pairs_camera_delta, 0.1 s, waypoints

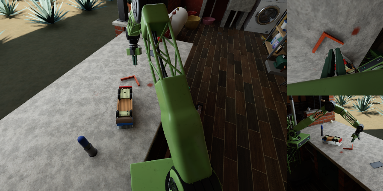R -66 -245 1046, 7 90 42, 94 8 -33, 6. Base. Head -8 48. Camera 740, 0 -67 -74

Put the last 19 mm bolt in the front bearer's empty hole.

position x=+44 y=+2 z=-20 rotation rx=+13.5 ry=-7.7 rz=-26.2 grip=-1 | base forward=+0 left=+0 turn_left=+0.0 | head pan=+1.0 tilt=+0.1
